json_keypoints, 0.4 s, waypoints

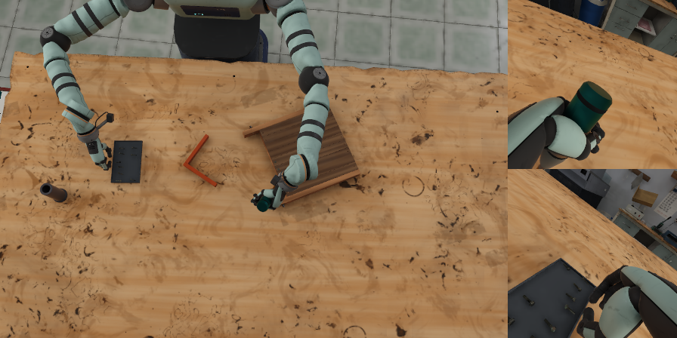R 659 -309 35, -2 21 -98, 100 8 0, 2, tips 14 28 90, 15 50 91, 5 36 62. L 784 173 138, -8 -86 -50, -76 -27 59, 0, tips 15 -43 99, 19 -45 105, 4 -34 100. Base. Camera 1035 175 1466, -25 -1 -97, -5 100 1
{"right": {"points": [660.7, -335.2, 152.5, 647.5, -310.3, 35.4, 669.8, -308.5, 35.4], "thumb": [14.3, 28.3, 90.0], "index": [15.1, 50.4, 91.3], "middle": [5.4, 36.2, 62.3]}, "left": {"points": [794.4, 276.4, 198.6, 776.8, 170.4, 144.3, 791.9, 175.8, 132.4], "thumb": [14.5, -43.5, 99.4], "index": [19.2, -44.9, 104.6], "middle": [4.2, -34.0, 99.7]}, "base": [0.0, 0.0, 0.000]}

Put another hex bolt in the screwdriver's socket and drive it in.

{"right": {"points": [660.5, -335.2, 152.8, 647.3, -310.4, 35.6, 669.6, -308.6, 35.6], "thumb": [14.4, 28.1, 90.0], "index": [14.9, 50.4, 91.3], "middle": [5.3, 36.2, 62.4]}, "left": {"points": [789.8, 278.7, 193.4, 772.2, 172.9, 138.7, 787.3, 178.4, 126.9], "thumb": [24.5, -60.5, 89.2], "index": [15.6, -25.3, 93.9], "middle": [4.2, -33.3, 99.2]}}
